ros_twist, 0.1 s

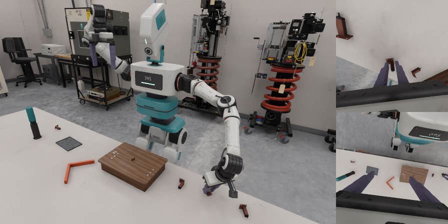R 337 -160 509, -1 0 -100, 0 100 0, 128. L 406 515 29, -28 -32 -91, 74 -67 0, 24. Base. Camera 1057 635 687, -81 -43 -40, -49 87 4

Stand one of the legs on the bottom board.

right_twist: {linear: {x: 0.000, y: 0.000, z: 0.000}, angular: {x: 0.00, y: 0.00, z: 0.00}}
right_gripper: {position: 0.128}
left_twist: {linear: {x: 0.001, y: -0.009, z: -0.017}, angular: {x: 0.00, y: 0.00, z: 0.00}}
left_gripper: {position: 0.024}
cmd_vel: {linear: {x: 0.000, y: 0.000}, angular: {z: 0.00}}
